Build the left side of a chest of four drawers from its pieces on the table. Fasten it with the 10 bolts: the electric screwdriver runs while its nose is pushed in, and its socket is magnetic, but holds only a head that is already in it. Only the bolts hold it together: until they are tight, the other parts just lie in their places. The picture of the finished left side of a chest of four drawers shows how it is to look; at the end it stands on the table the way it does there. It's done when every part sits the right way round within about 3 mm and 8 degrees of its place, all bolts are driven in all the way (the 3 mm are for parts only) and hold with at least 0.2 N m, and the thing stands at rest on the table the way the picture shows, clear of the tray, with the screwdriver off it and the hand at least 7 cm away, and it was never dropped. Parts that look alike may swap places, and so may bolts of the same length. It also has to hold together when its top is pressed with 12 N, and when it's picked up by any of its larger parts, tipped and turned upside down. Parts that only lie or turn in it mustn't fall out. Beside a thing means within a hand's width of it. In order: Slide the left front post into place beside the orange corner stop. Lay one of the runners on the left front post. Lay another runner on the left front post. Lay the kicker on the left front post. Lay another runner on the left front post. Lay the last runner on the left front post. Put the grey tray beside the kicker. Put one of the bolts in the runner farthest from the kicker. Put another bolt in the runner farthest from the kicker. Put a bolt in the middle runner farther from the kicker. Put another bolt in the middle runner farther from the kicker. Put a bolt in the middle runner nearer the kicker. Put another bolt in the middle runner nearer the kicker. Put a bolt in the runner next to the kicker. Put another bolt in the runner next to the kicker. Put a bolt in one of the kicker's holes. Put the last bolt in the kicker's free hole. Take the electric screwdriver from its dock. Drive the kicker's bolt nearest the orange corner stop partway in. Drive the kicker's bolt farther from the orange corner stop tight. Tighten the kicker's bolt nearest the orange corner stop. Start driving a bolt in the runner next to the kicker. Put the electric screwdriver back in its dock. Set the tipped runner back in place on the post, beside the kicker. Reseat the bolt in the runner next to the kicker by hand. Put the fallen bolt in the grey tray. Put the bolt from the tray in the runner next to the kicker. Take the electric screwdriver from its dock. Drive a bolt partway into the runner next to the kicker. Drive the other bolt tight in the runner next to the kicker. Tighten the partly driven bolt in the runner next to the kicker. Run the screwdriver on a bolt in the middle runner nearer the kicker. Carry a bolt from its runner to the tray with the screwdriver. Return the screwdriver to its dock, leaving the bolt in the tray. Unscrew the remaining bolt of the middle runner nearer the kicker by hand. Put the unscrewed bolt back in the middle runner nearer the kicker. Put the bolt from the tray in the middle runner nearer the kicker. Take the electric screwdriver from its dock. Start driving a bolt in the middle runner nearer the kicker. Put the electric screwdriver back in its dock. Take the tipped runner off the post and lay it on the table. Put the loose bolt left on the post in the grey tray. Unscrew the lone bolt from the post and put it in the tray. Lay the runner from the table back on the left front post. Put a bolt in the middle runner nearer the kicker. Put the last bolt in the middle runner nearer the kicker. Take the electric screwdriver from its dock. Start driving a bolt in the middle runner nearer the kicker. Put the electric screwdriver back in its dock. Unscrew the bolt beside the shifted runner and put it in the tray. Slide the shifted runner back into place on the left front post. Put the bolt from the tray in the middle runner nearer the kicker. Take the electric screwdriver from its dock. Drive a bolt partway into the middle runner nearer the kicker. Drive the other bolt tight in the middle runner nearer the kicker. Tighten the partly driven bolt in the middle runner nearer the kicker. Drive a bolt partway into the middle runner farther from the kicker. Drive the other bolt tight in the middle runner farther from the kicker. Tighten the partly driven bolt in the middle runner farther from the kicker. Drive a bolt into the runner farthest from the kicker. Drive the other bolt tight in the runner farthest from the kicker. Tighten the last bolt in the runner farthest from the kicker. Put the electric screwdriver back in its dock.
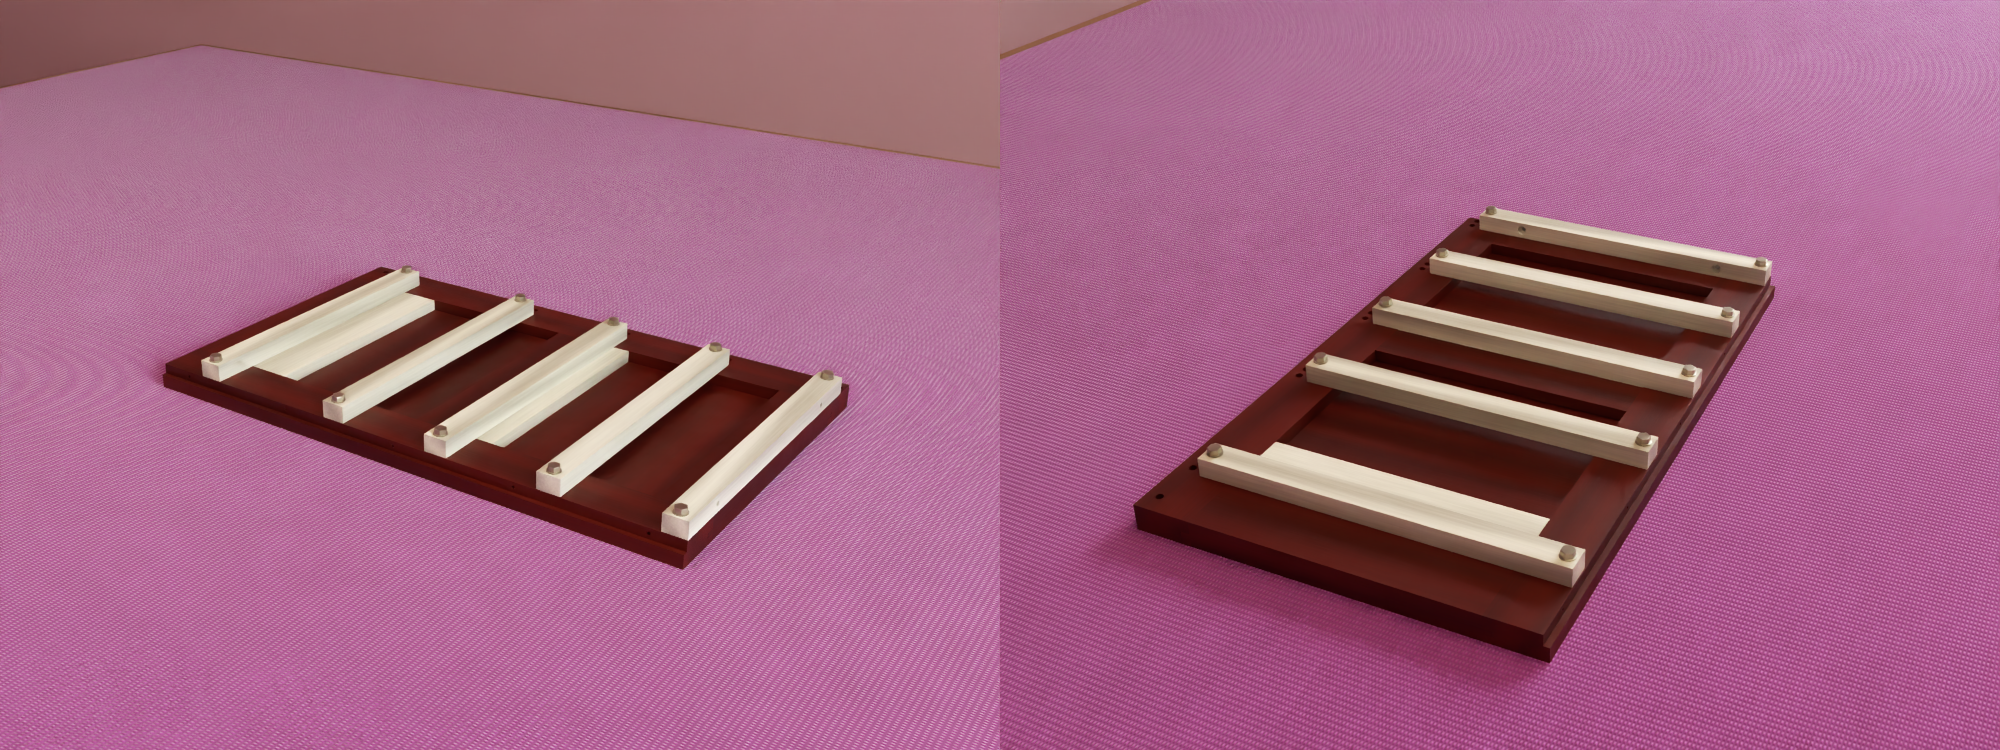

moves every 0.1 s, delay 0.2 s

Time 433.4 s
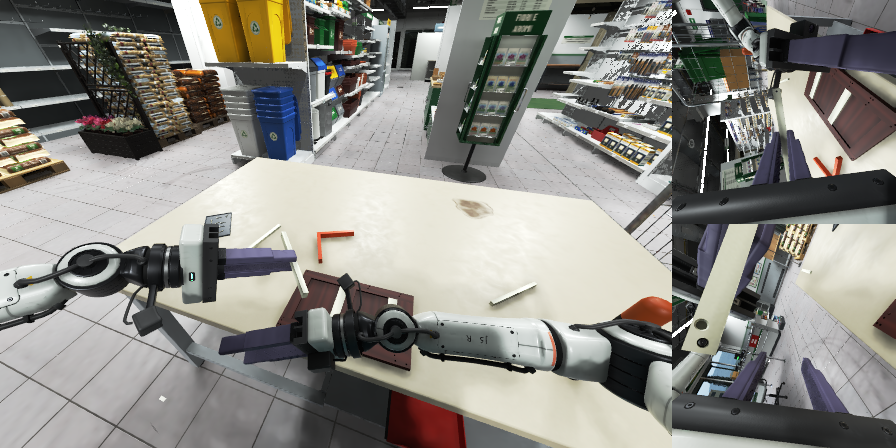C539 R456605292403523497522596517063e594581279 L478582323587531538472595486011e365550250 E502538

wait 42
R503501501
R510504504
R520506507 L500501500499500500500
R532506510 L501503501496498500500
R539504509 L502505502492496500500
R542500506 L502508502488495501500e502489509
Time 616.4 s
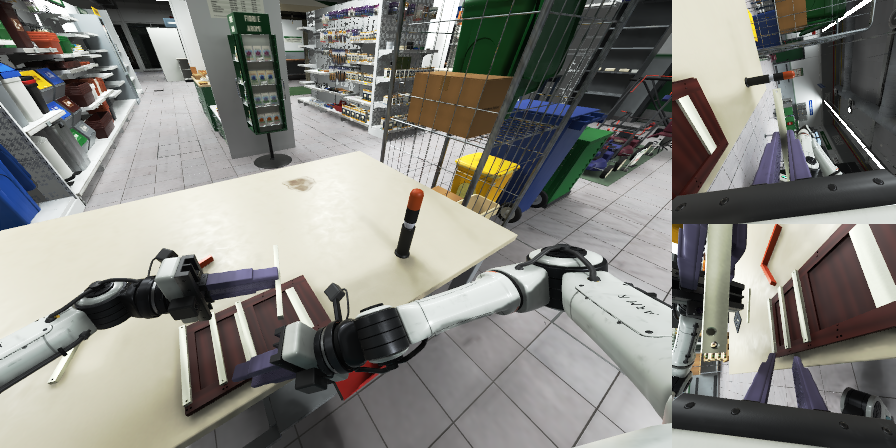C538 R460614287417556500556583504031e590570306 L472587321597504524504400502011e379569236 E484538

L499499500500500499500
R500500500 L500500500
hold
hold
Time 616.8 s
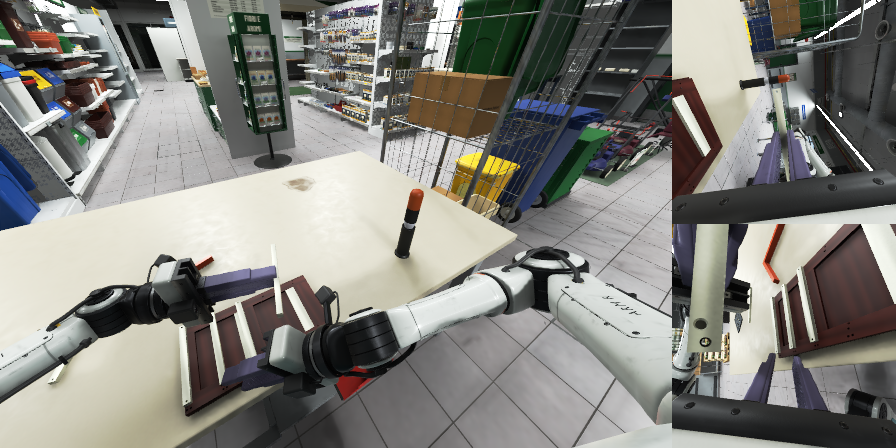C538 R457614286417556500556583504031e585572307 L472586321597500526499400502011e379572234 E484538

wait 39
R506500502
R515500504
R526498507 L501502500499500502500
R536496508e538477492 L501505501497500505500
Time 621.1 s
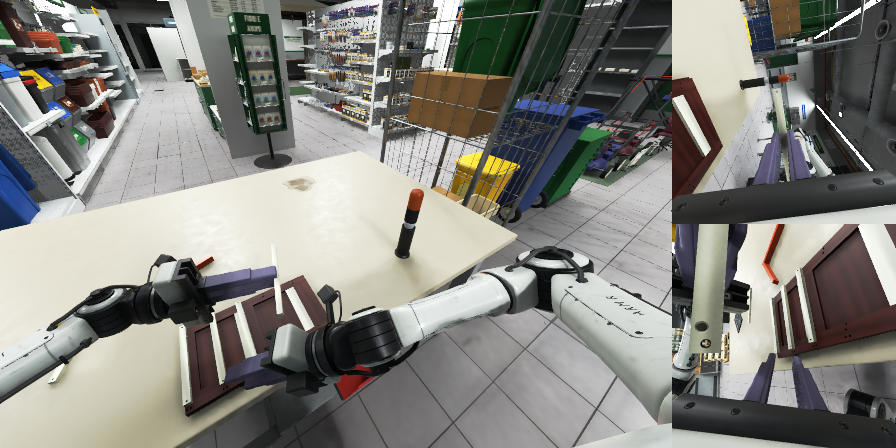C538 R459614287417556500556583504031e587571307 L472586321597500526500400502011e379572234 E484538

R540490506 L500509501495500510500
R539484502 L499513501494500514500
R531485499 L498514502493499516500
R520490499 L497516502492499517500
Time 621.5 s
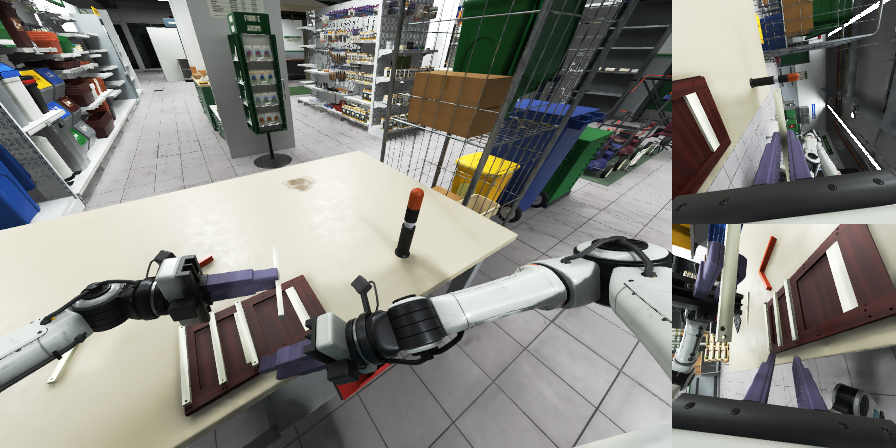C538 R472612288417556501556583504031e599564301 L469590320596512526510401507011e376569233 E484538

R510494500 L497516502491499518500
R504498500 L497516502492499518500e499467516
L497515501492499518500
L496515502492498518500
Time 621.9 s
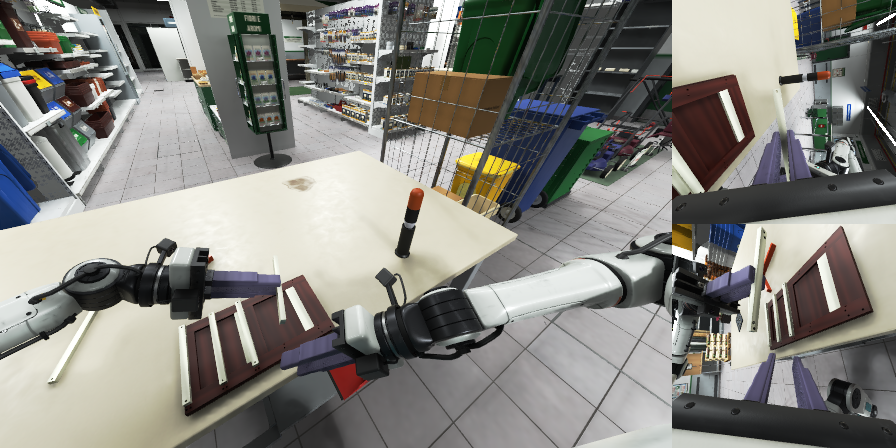C538 R480608288417556501556583504031e609557296 L468596321589539524535408519011e374558238 E484538

L496515501492498518500
R500500500 L495516501492498518500
L495515501492498518500
L495515502493498517500
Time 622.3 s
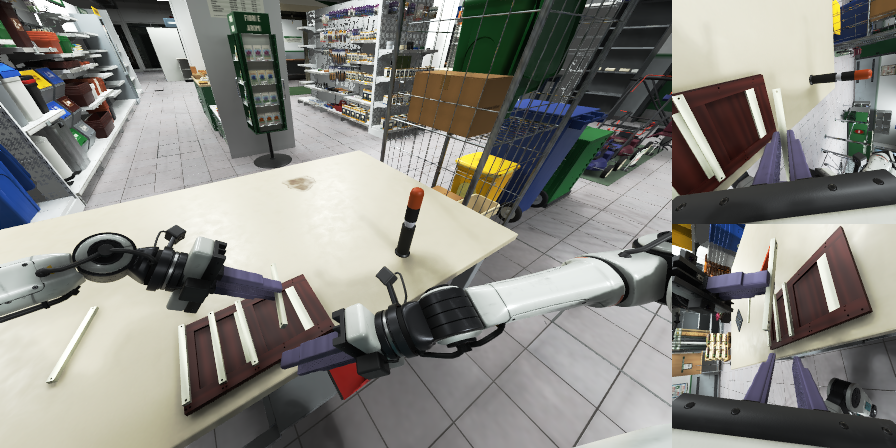C538 R480607288417556500556583504031e610556296 L467602321575563520557423530011e375544245 E484538

L495515501493498518500
L494514501493497518500
L494513501493497518500
L494513501494497518500
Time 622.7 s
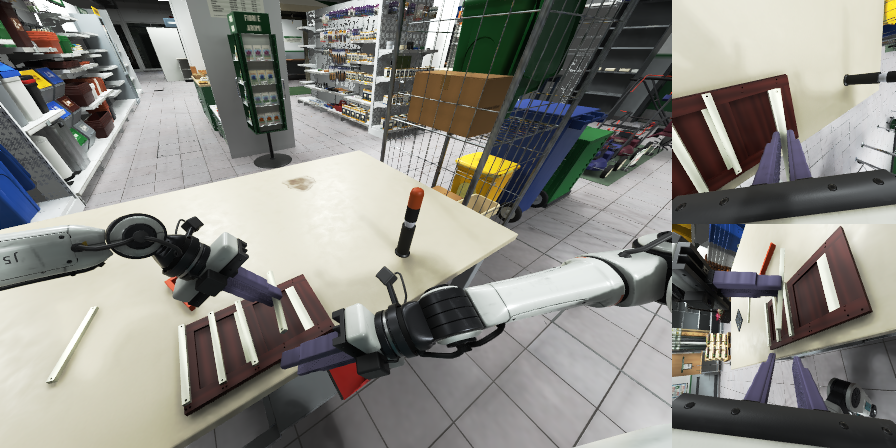C538 R480607288417556500556583504031e610556296 L465608322555583514573445540011e382532255 E484538

L494512501494497518500
L494512501494497518500
L494512501494497518500
L494512500494497518500
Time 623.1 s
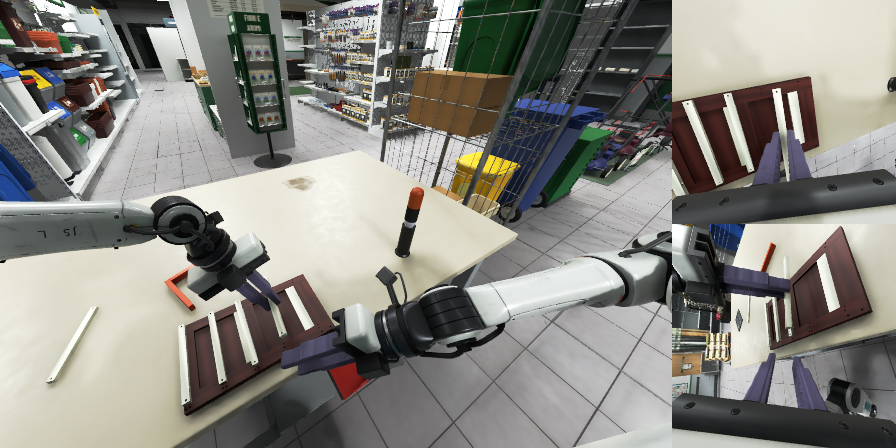C538 R480607288417556500556583504031e610556296 L462613322530595507583470547011e394523264 E484538

L495512501495497516500
L496513501497498512500
L497515500498499507500
L499515500499500503500
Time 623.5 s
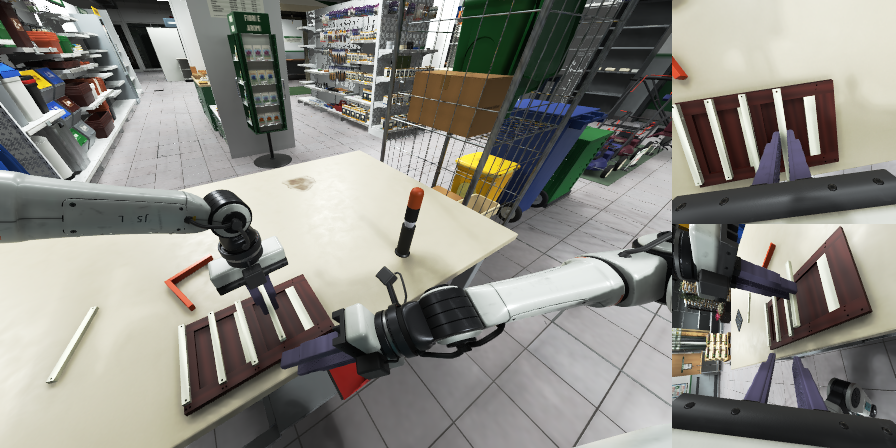C538 R480607288417556500556583504031e609556296 L460618323505600500585495553011e408520273 E484538

L500512500
L500507500
L500503500
L500502500
